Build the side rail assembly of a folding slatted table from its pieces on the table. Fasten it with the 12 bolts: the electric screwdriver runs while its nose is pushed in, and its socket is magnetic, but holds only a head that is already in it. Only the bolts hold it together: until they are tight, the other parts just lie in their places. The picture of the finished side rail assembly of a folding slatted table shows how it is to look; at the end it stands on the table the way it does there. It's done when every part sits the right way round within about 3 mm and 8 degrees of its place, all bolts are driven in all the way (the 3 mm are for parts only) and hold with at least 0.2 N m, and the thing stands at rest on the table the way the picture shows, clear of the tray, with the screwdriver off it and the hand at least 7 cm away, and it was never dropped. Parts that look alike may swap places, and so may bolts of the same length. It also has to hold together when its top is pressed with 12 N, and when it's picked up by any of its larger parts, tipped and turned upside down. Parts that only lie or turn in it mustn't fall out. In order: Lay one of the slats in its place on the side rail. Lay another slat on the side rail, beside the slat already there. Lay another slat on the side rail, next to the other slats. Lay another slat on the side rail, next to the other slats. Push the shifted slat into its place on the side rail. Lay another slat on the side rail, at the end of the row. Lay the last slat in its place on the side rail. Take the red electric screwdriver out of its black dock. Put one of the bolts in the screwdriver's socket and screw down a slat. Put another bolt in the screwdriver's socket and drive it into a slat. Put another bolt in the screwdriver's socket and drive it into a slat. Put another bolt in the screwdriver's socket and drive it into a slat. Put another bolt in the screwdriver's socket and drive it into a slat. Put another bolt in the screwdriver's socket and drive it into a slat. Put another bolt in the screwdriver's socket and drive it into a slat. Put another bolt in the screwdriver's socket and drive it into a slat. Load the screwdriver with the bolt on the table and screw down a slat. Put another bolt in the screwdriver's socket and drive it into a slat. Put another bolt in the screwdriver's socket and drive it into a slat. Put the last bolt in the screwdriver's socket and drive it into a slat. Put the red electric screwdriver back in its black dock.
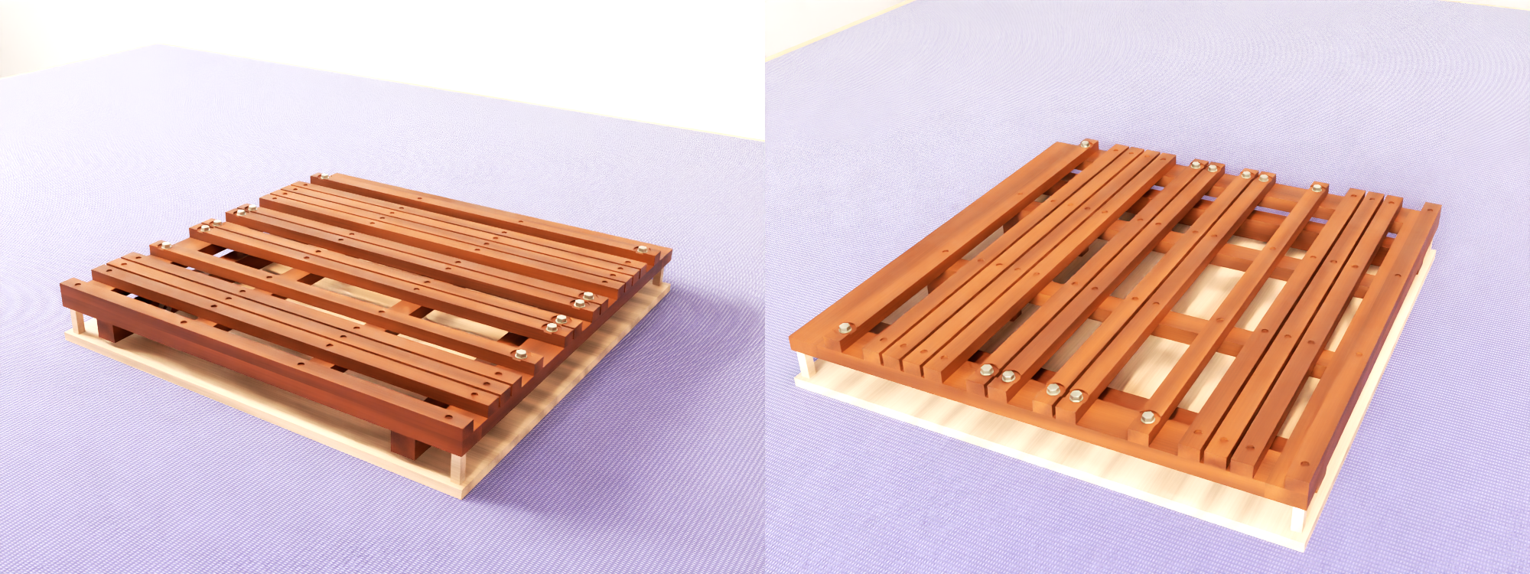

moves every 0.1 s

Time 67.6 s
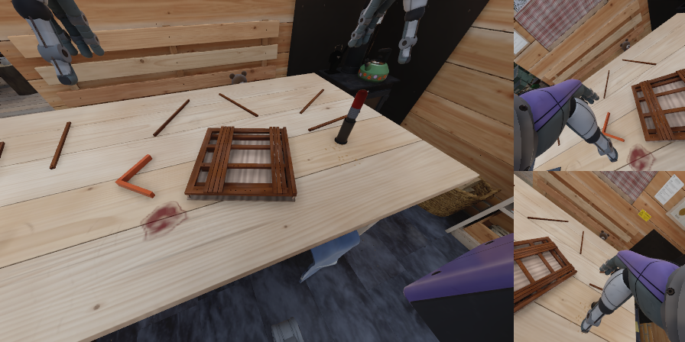C549 R557522345500600500465500594096t515488623i521606624m504606625r487607622e613497268 L443518312500600500536500407096t515512623i521394624m504394625r487393622e401515255 E480548

hold
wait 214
R500495500 L500495500
R500487499e500487498 L500487499e501488499
R500478499e500477497 L501478499e502479497
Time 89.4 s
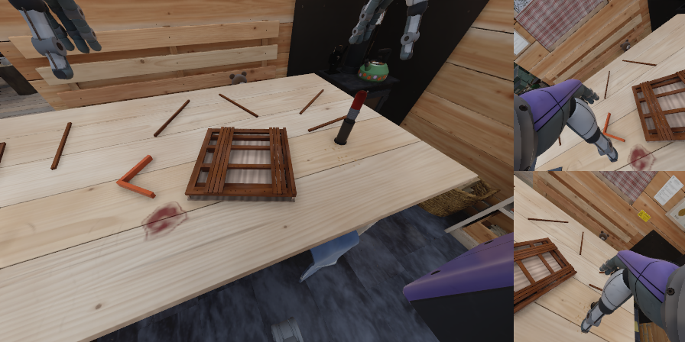C548 R556518343500600500466500594096t515488623i521606624m504606625r487607622e611495266 L442514312500600500535500406096t515512623i521394624m504394625r487393622e400513255 E480548

R501472499501500500500e501471497 L501472499501500500500e502473497
R501472500e500469497 L500472500e503474498
R500475501e500470498 L500475500e503476498
R499479501e501474500 L500479501
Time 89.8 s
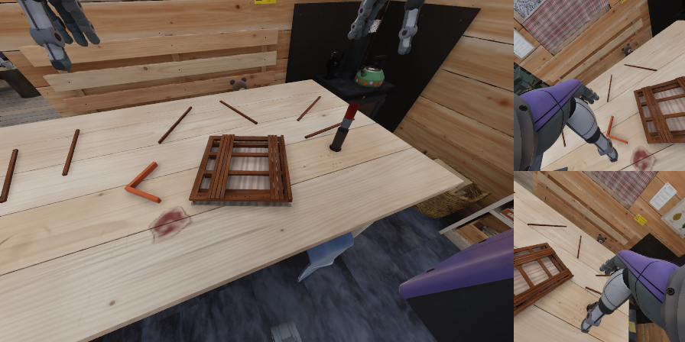C548 R557518350500600501465499594096t515488623i521606624m504606625r487607622e611493271 L443514318500600501535501406096t515512623i521394624m504394625r487393622e403513260 E480548

R499486501e502482501 L499487501
R500496501499500500500 L499496501499500500500e501496501
hold
hold
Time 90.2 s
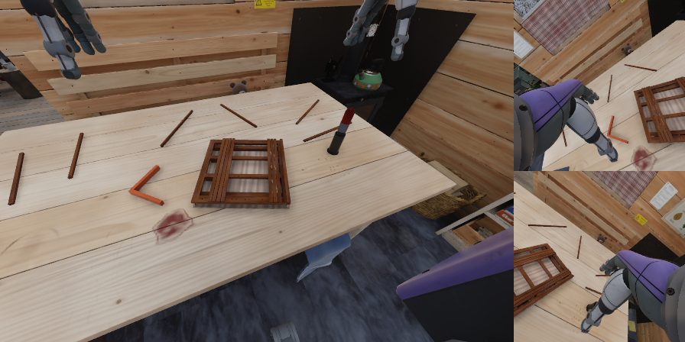C548 R556516350500600499466501594096t515488623i521606624m504606625r487607622e609489272 L441512319500600500534500406096t515512623i521394624m504394625r487393622e401510261 E480548

hold
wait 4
L500500500
hold
Li499500500m500508500r500502501
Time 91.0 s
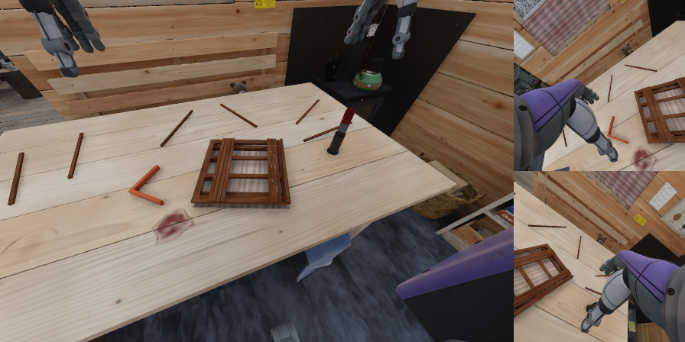C548 R556515350500600500466500594096t515488623i521606624m504606625r487607622e609488272 L441511319500600500534500406096t515512623i521394624m504394625r487393622e401509261 E480548

Li497500500m500530494r500525500
Li495500500m501553474r501555484
Li495500500m502551453r502560458
Lm502531457r502539446
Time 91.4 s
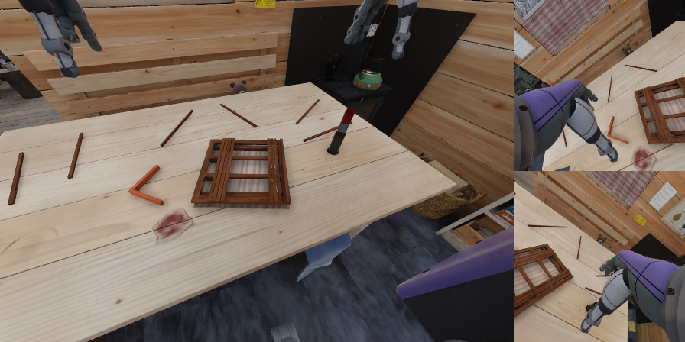C548 R556515350500600500466500594096t515488623i521606624m504606625r487607622e609488272 L441511319500600500534500406073t515512623i516395624m505452590r489455594e401509261 E480548

Lm501510475r501512464
Lr501501484
Lm500500498r501500495
Lm500500499
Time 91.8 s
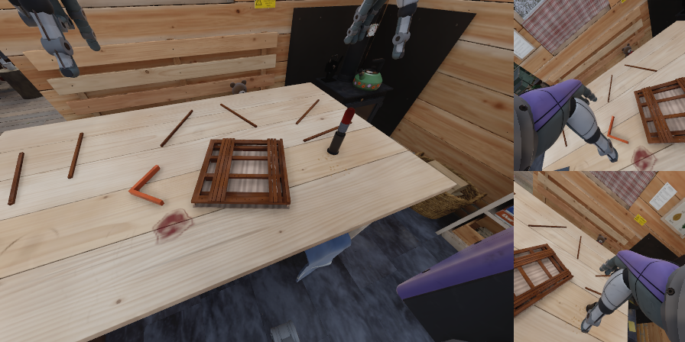C548 R556515350500600500466500594096t515488623i521606624m504606625r487607622e609488272 L441511319500600500534500406072t515512623i515395624m506456575r490460567e401509261 E480548

hold
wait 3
Ri498500500m500487500r500495501
Ri496500500m500461491r500472499
Ri495500500m501444468r501440477
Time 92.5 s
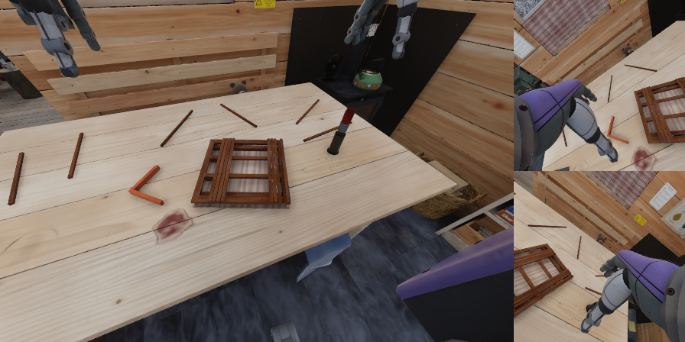C548 R556515350500600500466500594095t515488623i519606624m504590624r487598623e609488272 L441511319500600500534500406072t515512623i515395624m506457575r490460566e401509261 E480548

Rm502453454r502441452
Ri498500500m502477460r505467451
Rm501494479r502492467
Rm501499492
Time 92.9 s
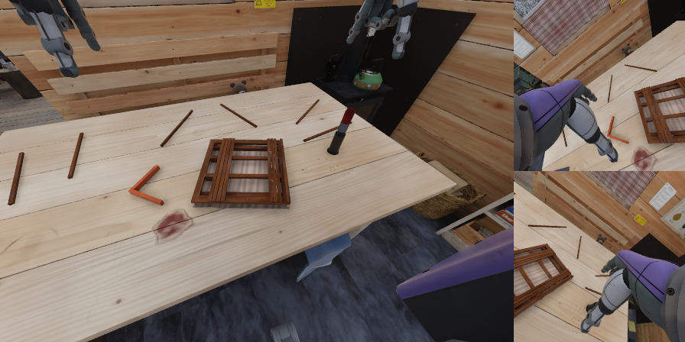C548 R556515350500600500466500594071t515488623i516604624m506544578r490540574e609488272 L441511319500600500534500406072t515512623i515395624m506457575r490460566e401509261 E480548

Rr500500495
Rm500500499r500500498
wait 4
R499501500t500502501i500498501 L499501500t500498501i500508502
R496507498500498503500t500507501i500493501 L494507496502502498500t500493502i500513502e489505489
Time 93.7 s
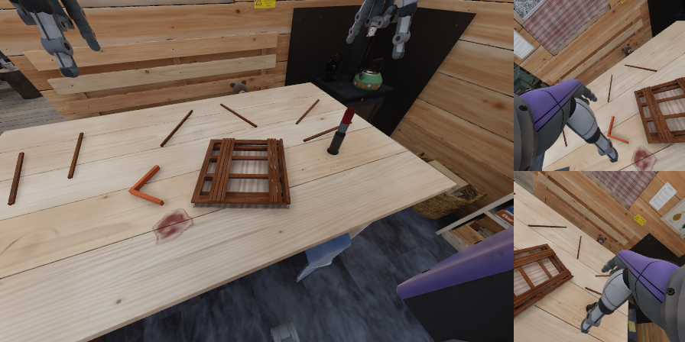C548 R555515350500600500466500594071t515488623i516605624m506544574r490540566e609488272 L441512319500600500534500406070t515512623i515396624m506457575r490460566e401509261 E480548

R492516495501494507500t500512501i500489501 L488515491504505496500t500488501i500516497e476511475
R488525493501491510500t500514501i500488501 L479526485507508493500t500487501i500512494e463519455
R486530492501490511500i499487492 L473535481508510491500t500490500i500511487
R485535492501489512500i500487487 L469541478509512490500i501511485e464539432
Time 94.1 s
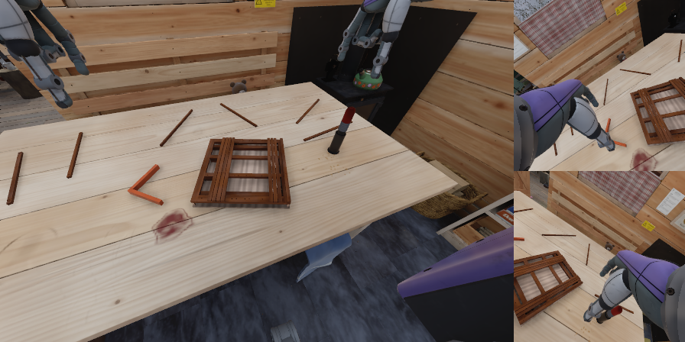C548 R550524347487599500456494590048t515503626i515589624m506544574r490540566e614501272 L433521314509599508525506403046t515497626i515416619m506457575r490460566e388517245 E480548

R484534493502489514500t500501497i501488483 L469539477511512491500t500499497i501510489
R484535492503489514500t500504493i501490489 L470539477511512491500t500495493i501510495
R484537491503489513500t500510486i501490495 L470542477511512491500t500490485i501510499
R484533492504489513500t500511484i501490499 L470538478512512492500t501489484i501505500
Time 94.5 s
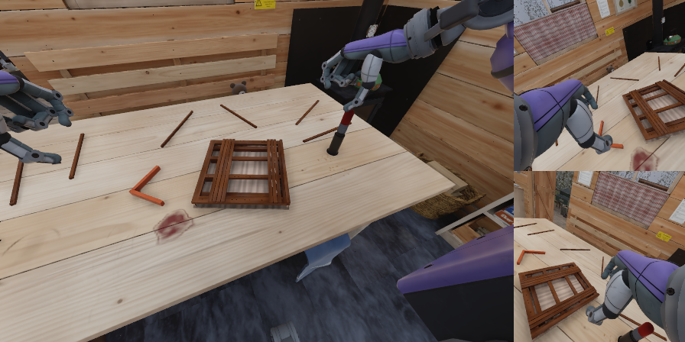C548 R539546347468595501444480580034t516509619i516574608m506544574r490540566e615534276 L417545306524595521509519402032t516490618i517429608m506457575r490460566e376536212 E480548

R484534492504489513500t501510488i501495500 L471537478512511492500t501490488i501505500
R486531493504491511500t501509494i501495500 L474533481511509493500t501490495
R488527494504492510500t501509498 L476528484510507494500t501490498
R489525494504493509500t500505499i500497499 L478525486509507495500t500495499i500502499e507487476
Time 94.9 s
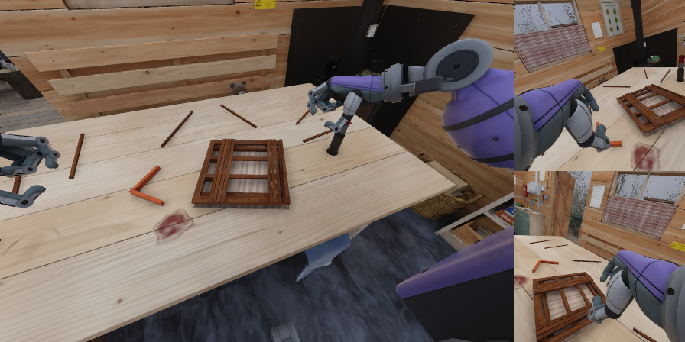C548 R532558344452588501438465570018t517522607i518567608m506544574r490540566e611556273 L408559298536588531498534406017t517477607i518434608m506457574r490460566e378528187 E480548

R490524495503493508500t500508498i501491496m500500498r500500498e491530491 L479523488509506496500t500493498i501510496m500500497r500500498
R491519496503494507500t501515494i503483491m500500497r500500497 L484518491507504497500t501486494i503517491r500500497
R495509498t502519492i503482490m500500497r500500497 L491509495504502499500t502483493i503517491m500500497
R498505499t502513495i502491496m500500497r500500497 Lt501502502i499491504m500500502r500500502
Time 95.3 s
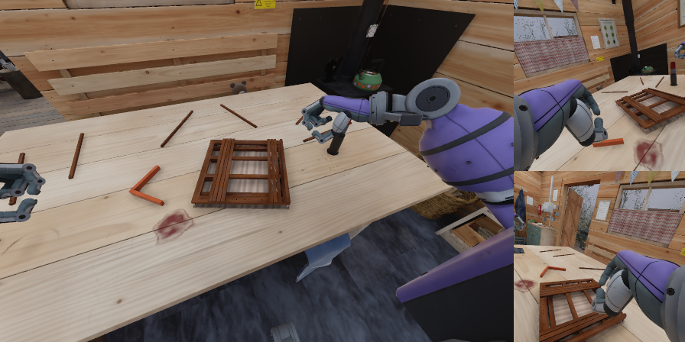C548 R532560340444583501437457564000t517537602i521551600m506544571r490540564e611561267 L405560294542583536493543410000t517464602i521449600m506457571r490460564e382520182 E480548

R500500500t500492504i497514508m500500503r500500503
hold
Rt499490505i497513506r500500503
Li499499500
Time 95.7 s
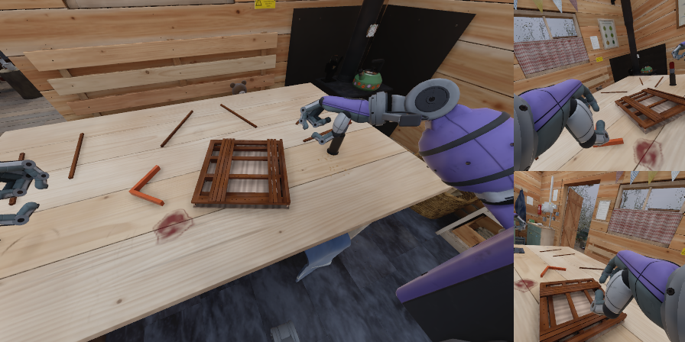C548 R532560340444583501437457564009t517530606i518564608m506544574r490540566e611561267 L405560294542583536492543410011t518472606i518434608m506457574r490460566e382520182 E480548

Rt500498501
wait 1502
E503500
E521501
E551503
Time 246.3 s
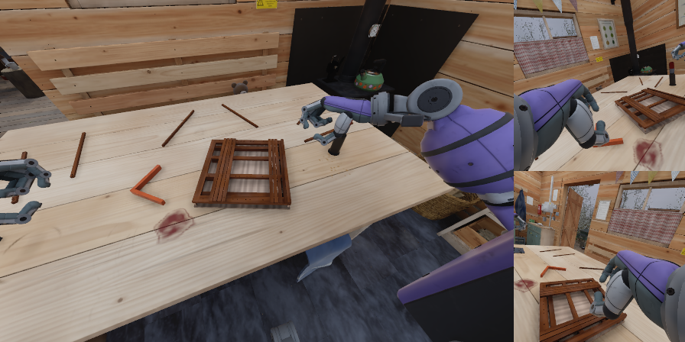C548 R533560340444583501437457565011t517528606i518566608m506544574r490540566e611561267 L405560294543583536492543410011t518472607i518434608m506457574r490460566e382520183 E481548

E585506
E612508
E625508
E618508
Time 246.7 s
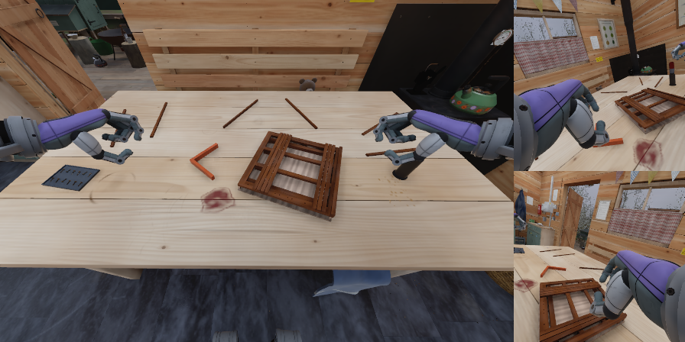C550 R567569321448583520464457583011t517528606i518566608m506544574r490540566e615569225 L431569322552583519461543419011t518472607i518434608m506457574r490460566e371528226 E504550

E595506
E559504
hold
hold
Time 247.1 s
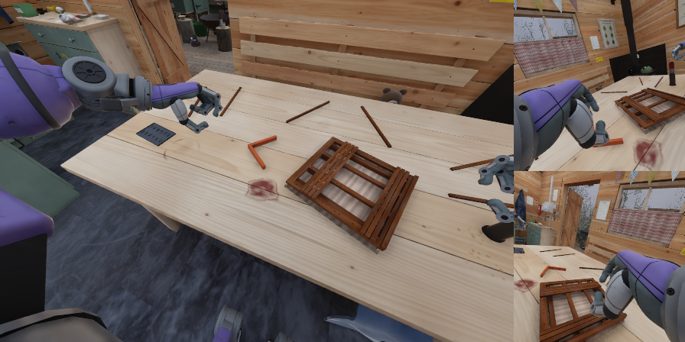C551 R597564289459583538497457590011t517528606i518566608m506544574r490540566e606564182 L472564341556583498433543439011t518472607i518434608m506457574r490460566e380523274 E523551

hold
hold
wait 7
B501499498
B504496495
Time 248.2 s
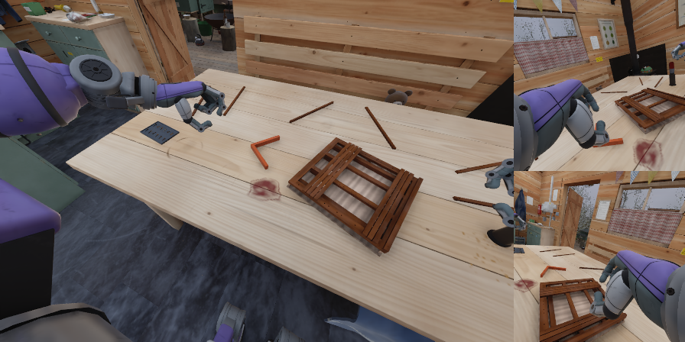C551 R598564287460583539499457590011t517528606i518566608m506544574r490540566e605564180 L474564341556583497432543440011t518472607i518434608m506457574r490460566e381523277 E524551

B508491490
B512487484
L502500501500500500500 B516483479
B519479475
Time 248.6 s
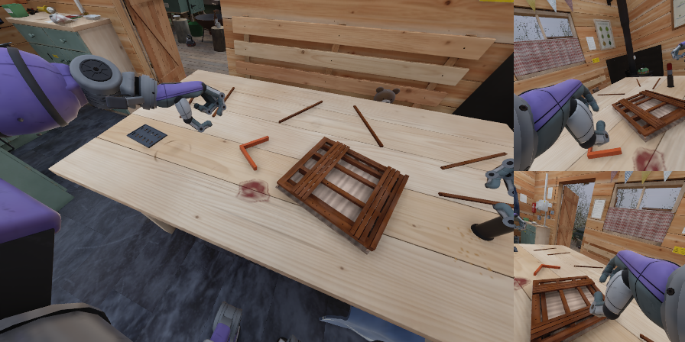C551 R601563288460583540500457590011t517528606i518566608m506544574r490540566e607564181 L478563344556583496432543441011t518472607i518434608m506457574r490460566e384523280 E524551

B522476471
B525472466
B527469462
B529466459
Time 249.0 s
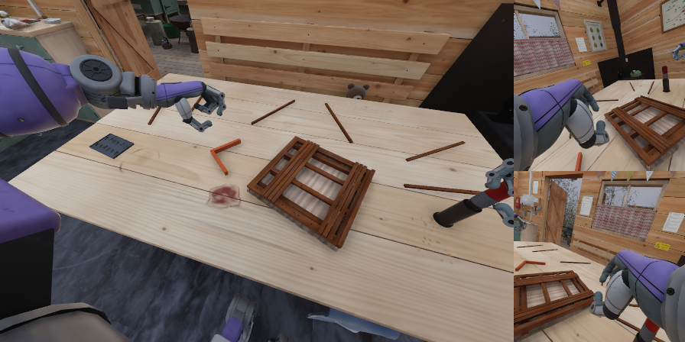C552 R603560287461583540500457590011t517528606i518566608m506544574r490540566e608561180 L480560344556583496432543441011t518472607i518434608m506457574r490460566e386520280 E524551

B532464456
B533463455
B535460452
B535459452
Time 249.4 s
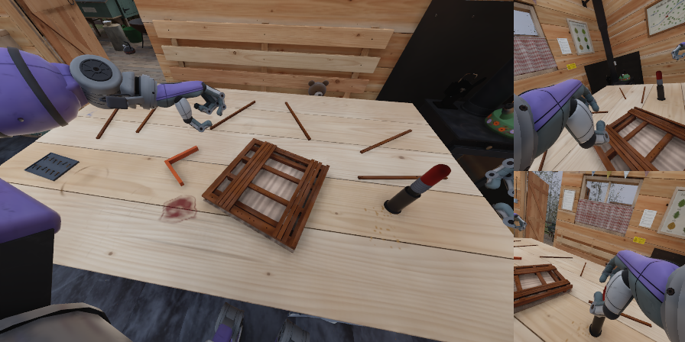C551 R598564289461583540501457590011t517528606i518566608m506544574r490540566e603565182 L475565346556583496431543442011t518472607i518434608m506457574r490460566e381524282 E524551

B535459451
B536459450
B536459450
B535460453
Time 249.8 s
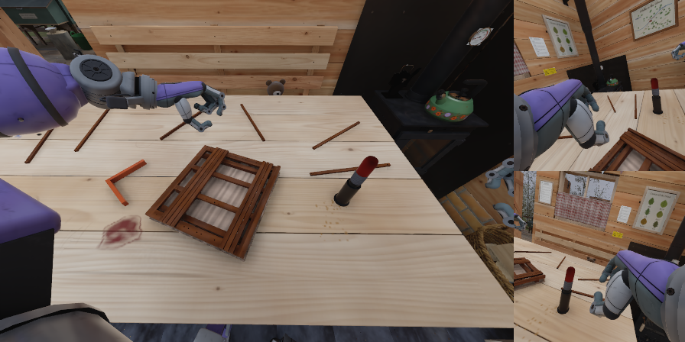C552 R606565283461583541502457590011t517528606i518566608m506544574r490540566e609565176 L483565341556583495430543442011t518472607i518434608m506457574r490460566e388524279 E524551

B533462454
B532463455
B531465457
B529467460
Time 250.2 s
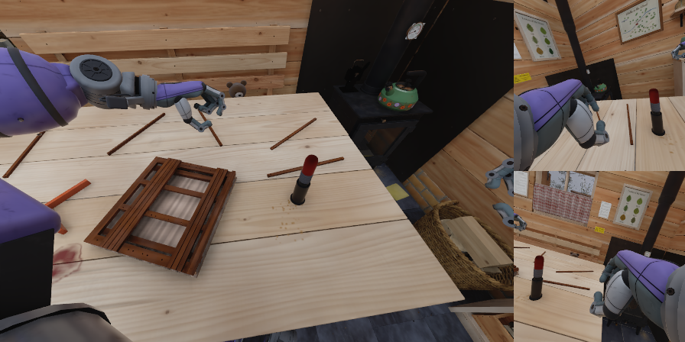C551 R603566285461583540500457590011t517528606i518566608m506544574r490540566e608567179 L480566342556583496431543441011t518472607i518434608m506457574r490460566e386526278 E524551

B526470464
B524473468
B521477472
B518481476
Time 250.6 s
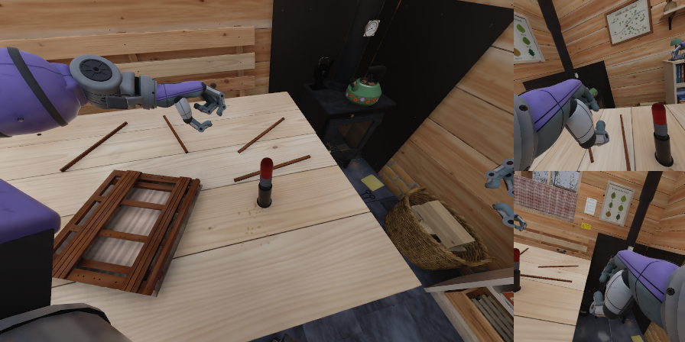C552 R599564289459583539498457590011t517528606i518566608m506544574r490540566e608564182 L474564342556583498433543439011t518472607i518434608m506457574r490460566e384523278 E524551

B514485481
B510489486
B507493491
hold
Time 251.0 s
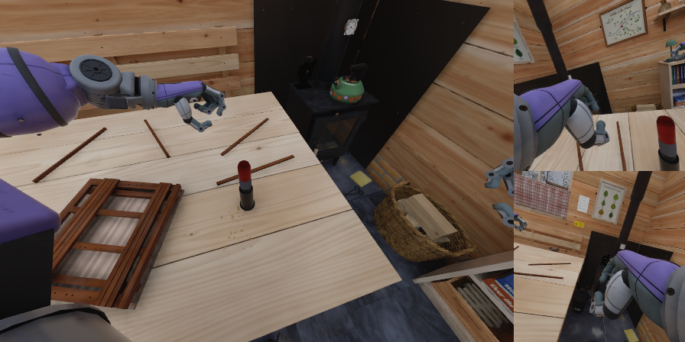C551 R594566288460583540500457590011t517528606i518566608m506544574r490540566e600566181 L471566344556583496432543441011t518472607i518434608m506457574r490460566e377525280 E524551

hold
hold
hold
hold
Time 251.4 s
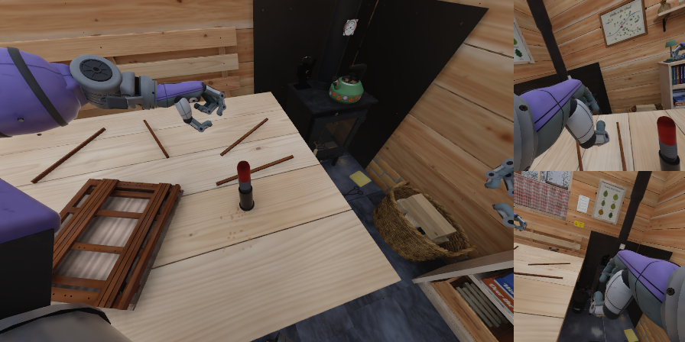C551 R594566288460583540500457590011t517528606i518566608m506544574r490540566e600566182 L471566344556583496432543441011t518472607i518434608m506457574r490460566e377525280 E524551

hold
hold
hold
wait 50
L501502500501502501500
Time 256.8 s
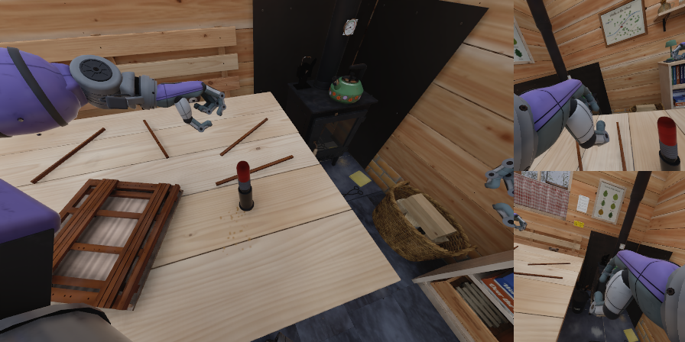C551 R594566288460583540500457590011t517528606i518566608m506544574r490540566e600566182 L471566344556583496432543441011t518472607i518434608m506457574r490460566e377525280 E524551

L505506501505509503500
L510512502510516505500
L514517504513523507500
L516520504515528509500
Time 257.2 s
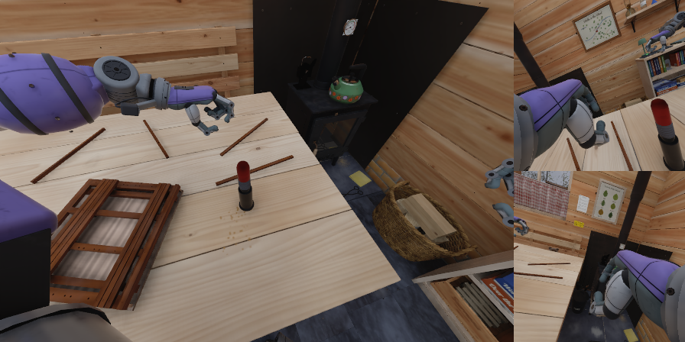C551 R594566288460583540500457590011t517528606i518566608m506544574r490540566e600566182 L475571345548588495416544468011t518472607i518434608m506457574r490460566e380532286 E524551

L516522504515530510500
L516523504514531510500
L517522504512532510500
L517522504511533510500e539520535
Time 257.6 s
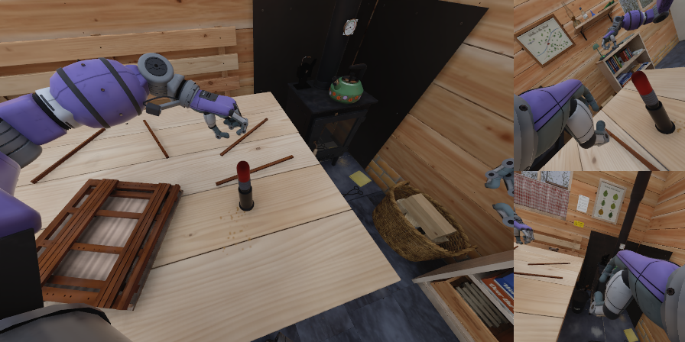C551 R594566288460583540500457590011t517528606i518566608m506544574r490540566e600566182 L481581346533594495407533518011t518472607i518434608m506457574r490460566e393544300 E524551

L517522504510533510500
L516520504509532509500
L517521504507533509500
L517522504506533509500i500499500
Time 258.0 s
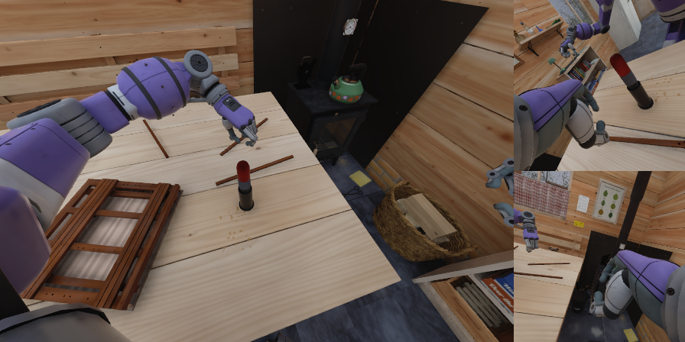C551 R594565288460583540500457590011t517528606i518566608m506544574r490540566e600566182 L487590348518598494424518562011t518472607i518434608m506457574r490460566e412549313 E524551

L517524504505533510500
L516528504503532509500
L513534503502525507500e550502511
L509538501501517505500
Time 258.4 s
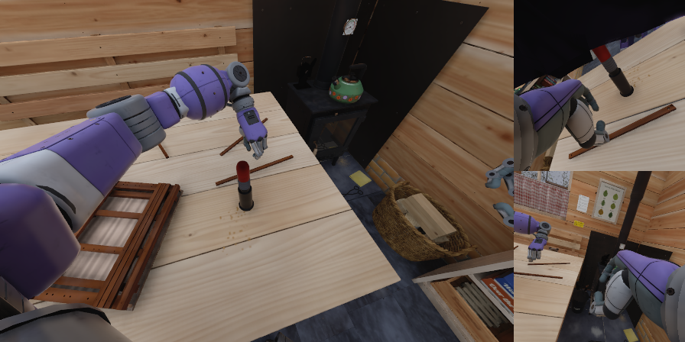C551 R594565288460583540500457590011t517528606i518566608m506544574r490540566e600566181 L493603349505600493454508589012t518472607i518433608m506457574r490460566e435551320 E524551

L504539501501509503500
L502535502
L500529502
L499521501
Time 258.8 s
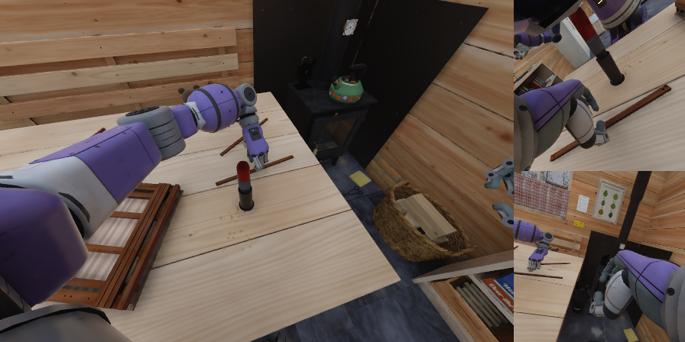C551 R594566288460583540500457590011t517528606i518566608m506544574r490540566e600566181 L494617350503600493459508591012t518472607i518433608m506457574r490460566e445556320 E524551

L499512500
hold
hold
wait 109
L500501500
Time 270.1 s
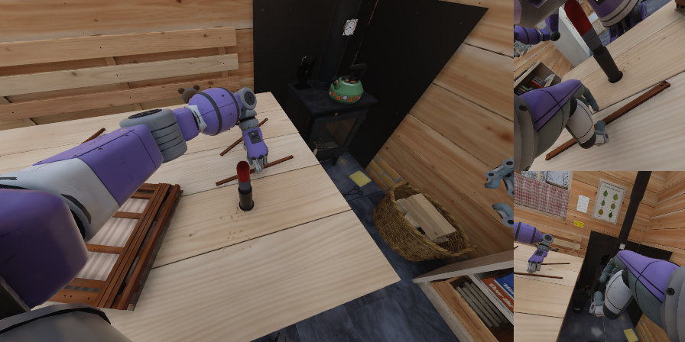C551 R594566288460583540500457590011t517528606i518566608m506544574r490540566e600566182 L493619350503600493458507591012t518472607i518433608m506457574r490460566e445557319 E524551

L500503500
L500505500
L501506500
L501506500
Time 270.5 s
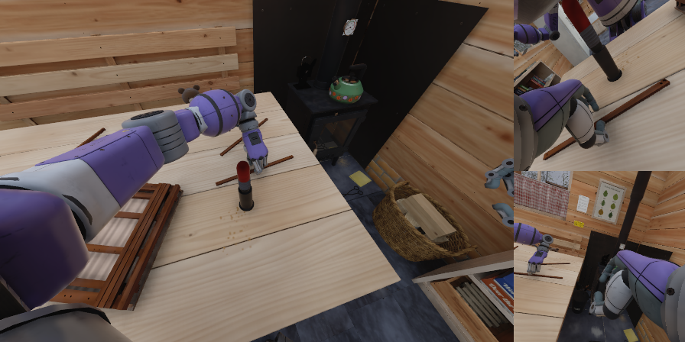C551 R594566288460583540500457590011t517528606i518566608m506544574r490540566e600566182 L494620350503600493458507591012t518472607i518433608m506457574r490460566e446558319 E524551

L501506500
L500506500
L500506500
L499506499
